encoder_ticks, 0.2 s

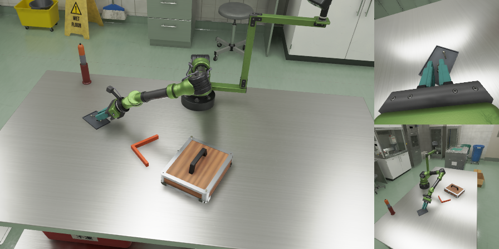R joints -9 72 -69 120 -47 -14 -48, 232 -430 38, -7 -81 -58, -100 9 0, 15. Camera 1494 81 1092, -76 -7 -64, -11 99 3
1947,2865,1269,3412,1512,1890,1505,15

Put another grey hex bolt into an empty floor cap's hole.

1947,2869,1269,3411,1516,1888,1506,15
